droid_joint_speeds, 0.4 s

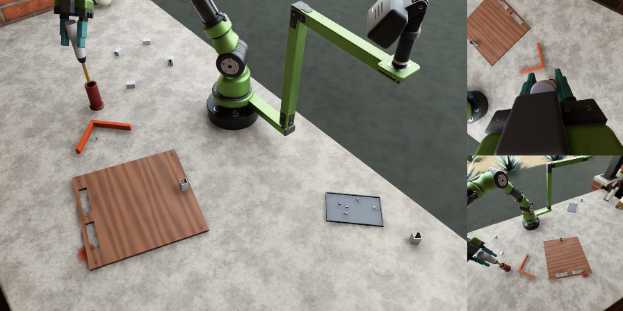R joints 49 23 -7 81 7 100 -135, 357 -288 264, 44 37 -82, 65 -76 0, 39. Camera 659 857 970, -41 -54 -74, -79 61 0

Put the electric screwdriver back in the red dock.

[0.03, 0.03, -0.01, 0.00, 0.01, 0.00, -0.03, 0.69]
